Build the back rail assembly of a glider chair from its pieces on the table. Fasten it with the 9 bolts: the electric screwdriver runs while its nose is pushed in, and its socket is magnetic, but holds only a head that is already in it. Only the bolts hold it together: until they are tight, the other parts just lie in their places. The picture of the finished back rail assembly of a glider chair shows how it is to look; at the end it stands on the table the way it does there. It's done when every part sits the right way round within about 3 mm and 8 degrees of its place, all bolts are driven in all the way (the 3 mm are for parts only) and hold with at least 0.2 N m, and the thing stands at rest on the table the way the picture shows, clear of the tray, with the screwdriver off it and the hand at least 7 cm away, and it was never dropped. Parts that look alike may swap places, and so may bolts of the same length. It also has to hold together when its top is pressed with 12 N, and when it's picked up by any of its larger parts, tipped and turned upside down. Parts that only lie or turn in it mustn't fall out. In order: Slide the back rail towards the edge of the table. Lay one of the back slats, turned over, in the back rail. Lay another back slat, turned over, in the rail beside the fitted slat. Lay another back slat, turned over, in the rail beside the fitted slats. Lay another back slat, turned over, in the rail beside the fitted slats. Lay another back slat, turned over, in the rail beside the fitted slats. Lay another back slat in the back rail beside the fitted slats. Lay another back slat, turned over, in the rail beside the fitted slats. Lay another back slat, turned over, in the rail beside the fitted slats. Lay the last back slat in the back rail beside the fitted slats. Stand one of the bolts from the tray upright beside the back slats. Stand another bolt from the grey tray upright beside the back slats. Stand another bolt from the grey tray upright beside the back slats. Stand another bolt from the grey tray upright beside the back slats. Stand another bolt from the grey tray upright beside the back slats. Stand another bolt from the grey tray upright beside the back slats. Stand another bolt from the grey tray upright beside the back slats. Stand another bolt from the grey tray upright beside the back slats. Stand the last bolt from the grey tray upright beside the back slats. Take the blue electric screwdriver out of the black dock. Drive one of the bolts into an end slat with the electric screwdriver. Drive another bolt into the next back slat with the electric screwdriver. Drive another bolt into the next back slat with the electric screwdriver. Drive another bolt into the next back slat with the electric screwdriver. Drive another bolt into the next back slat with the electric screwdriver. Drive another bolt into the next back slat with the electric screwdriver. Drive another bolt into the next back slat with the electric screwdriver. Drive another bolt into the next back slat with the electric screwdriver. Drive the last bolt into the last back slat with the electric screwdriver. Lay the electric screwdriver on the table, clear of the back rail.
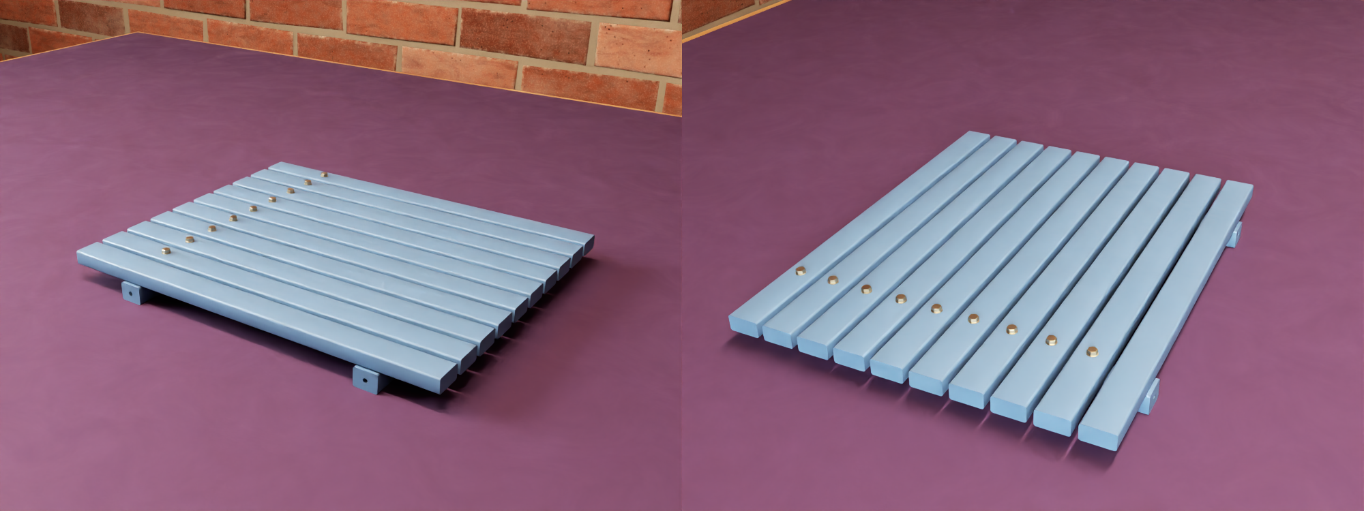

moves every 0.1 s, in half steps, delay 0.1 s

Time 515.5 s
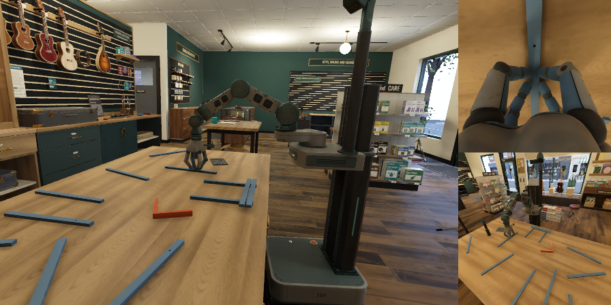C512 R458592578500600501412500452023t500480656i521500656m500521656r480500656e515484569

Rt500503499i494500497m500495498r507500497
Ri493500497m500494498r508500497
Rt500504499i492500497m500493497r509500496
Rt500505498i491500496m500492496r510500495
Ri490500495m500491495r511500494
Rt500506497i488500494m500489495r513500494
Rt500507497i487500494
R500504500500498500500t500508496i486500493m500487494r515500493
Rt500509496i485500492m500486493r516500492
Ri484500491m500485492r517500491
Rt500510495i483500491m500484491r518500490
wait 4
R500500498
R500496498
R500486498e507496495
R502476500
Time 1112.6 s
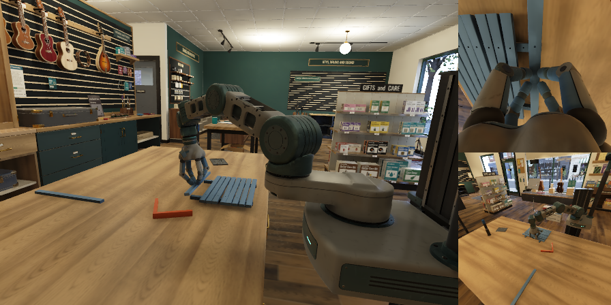C512 R469583496518598495444514582021t500480656i521500656m500521656r480500656e496499444

R500500500
hold
hold
hold
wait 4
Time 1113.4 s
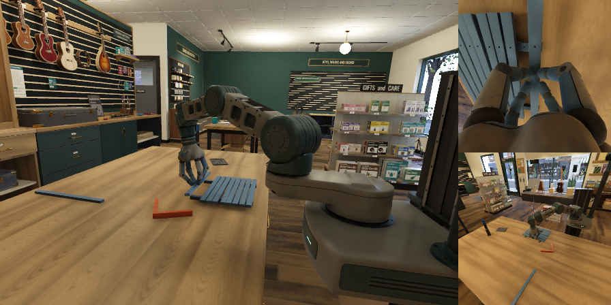C512 R469583496519598495445515582021t500480656i521500656m500521656r480500656e496500444

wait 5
R503500501
R507502501
R516504502
R523506503501500502500
R526508504
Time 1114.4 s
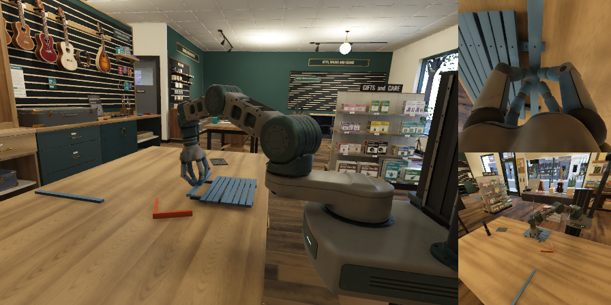C512 R472584497519598495444515582021t500480656i521500656m500521656r480500656e497498444

R522510501
R517510499e506504493
R511510500
hold
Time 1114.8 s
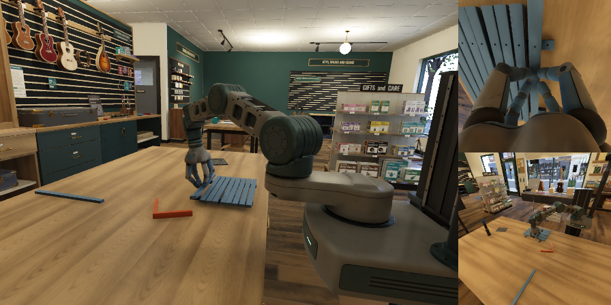C512 R475586497518598495444514582021t500480656i521500656m500521656r480500656e499499443

R503504501
hold
hold
hold
hold
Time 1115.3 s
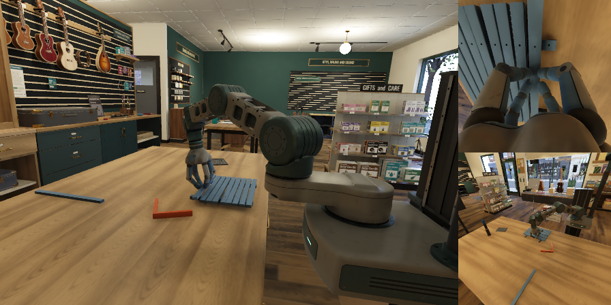C512 R476587497519598495444514582021t500480656i521500656m500521656r480500656e499499443

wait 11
R500504500501500502500
R500508500
R502506499
R502502499
R502502499
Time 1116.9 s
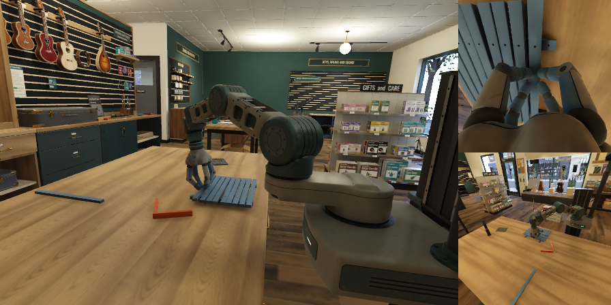C512 R476588497518598496444513582021t500480656i521500656m500521656r480500656e499499443

hold
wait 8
R501502497497500499500
hold
hold
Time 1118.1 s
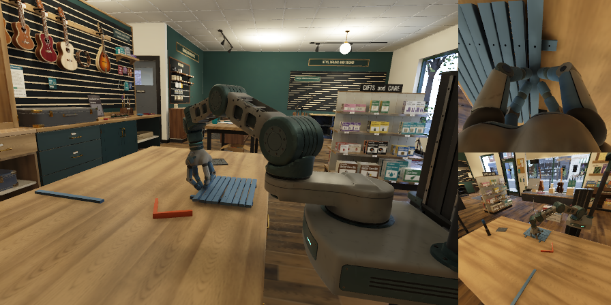C512 R476588497518598496444514582021t500480656i521500656m500521656r480500656e499499443

hold
hold
R500502500
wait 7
Rt500506497i488500494m500488494r511500495
Rt500497499i500500498m500500498r499500499
Rt500490501i509500501m500509501r491500501
R500500500t500489502i510500502m500511502r489500502
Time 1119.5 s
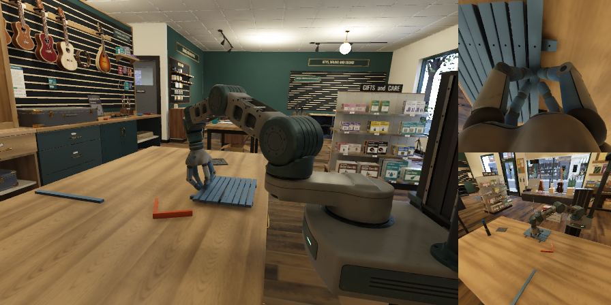C512 R476588497518598496444514582026t500477656i522500656m500522655r478500656e499499443

Ri509500502r489500502
Rm500504501r492500502
Rr494500501
hold
R502500499
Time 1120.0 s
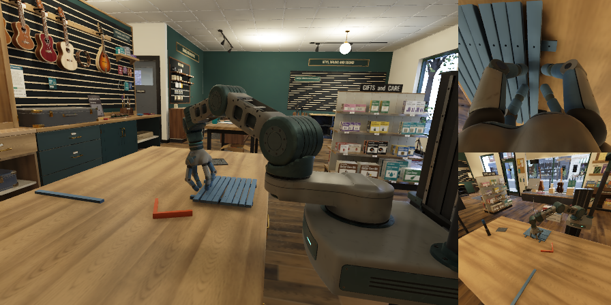C512 R476588496518598495444514582043t500469658i531500658m500530658r468500657e499499443

R502496499
R502490499r499500501
R501480497500500504500r502500500
R499470494501500508500t500493500i507500500m500507500r496500500
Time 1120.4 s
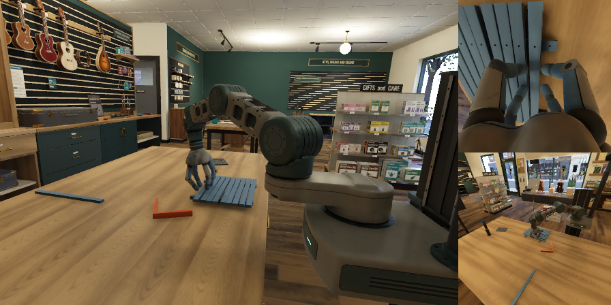C512 R476587496518598495444514582043t500469658i531500658m500530658r466500658e500497442

R500456489503500512500
R499450487505500515500i505500500r496500500
R499450487505500517500
R499458487505500517500
